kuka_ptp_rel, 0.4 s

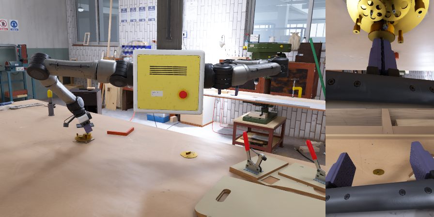R joints 99 60 -98 106 99 -90 65, 490 -330 267, -8 3 -100, -34 -94 0, 93. L joints 48 102 -92 118 100 -32 -57, 270 486 64, 20 -34 -92, 86 50 0, 2. Torso joints 321. Base. Camera -1278 -87 557, 97 9 -22, 9 -100 1

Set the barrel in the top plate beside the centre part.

L: GRIP(17.9)
